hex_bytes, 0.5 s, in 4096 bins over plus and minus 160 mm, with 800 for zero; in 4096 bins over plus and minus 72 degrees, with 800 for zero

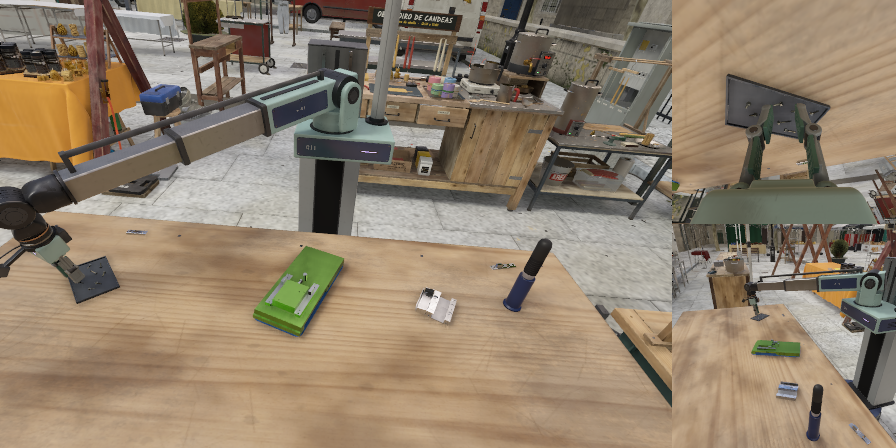R -626 648 637, 8 98 19, -90 -1 44, 28. Base. Camera 686, 4 57 82, 100 -8 0

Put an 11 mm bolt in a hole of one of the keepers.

77A7EC82F6AE6694CFE1A800800800
